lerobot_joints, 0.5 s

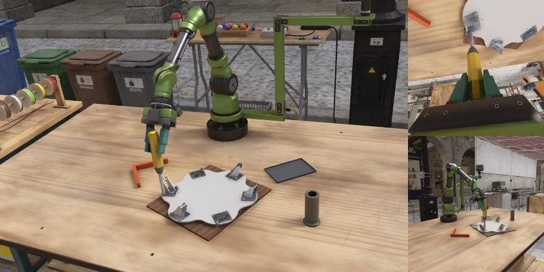R joints 14 14 9 109 -2 26 -18, 500 -36 190, 58 2 -82, -2 100 0, 34. Camera 1437 589 783, -80 -39 -45, -39 92 -10
{"j1.pos": 13.6, "j2.pos": 13.7, "j3.pos": 9.1, "j4.pos": 108.8, "j5.pos": -1.7, "j6.pos": 26.2, "j7.pos": -18.1, "grip.pos": 36}

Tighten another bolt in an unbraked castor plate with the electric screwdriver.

{"j1.pos": 13.4, "j2.pos": 14.4, "j3.pos": 8.8, "j4.pos": 109.1, "j5.pos": -2.0, "j6.pos": 25.3, "j7.pos": -17.6, "grip.pos": 0}
